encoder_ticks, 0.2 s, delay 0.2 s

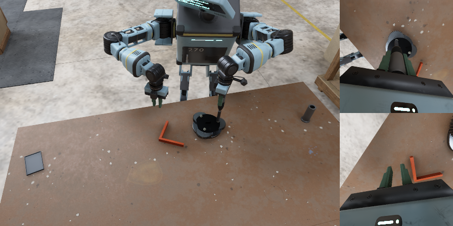R joints 132 51 -102 107 -85 84 73, 504 -258 114, 0 0 -100, 31 95 0, 23. L joints 142 18 -105 85 -70 83 -49, 544 62 190, 1 0 -100, 92 -38 1, 31. Torso joints 344. Base. Camera 1470 -141 1078, -68 -4 -73, -4 100 -1
3549,2627,884,3264,1085,3005,2877,23,3665,2248,848,3018,1255,2997,1495,31,344,0,0,2048

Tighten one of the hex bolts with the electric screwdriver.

3548,2626,884,3262,1085,3004,2876,23,3655,2248,844,3021,1246,2987,1496,19,343,0,0,2048
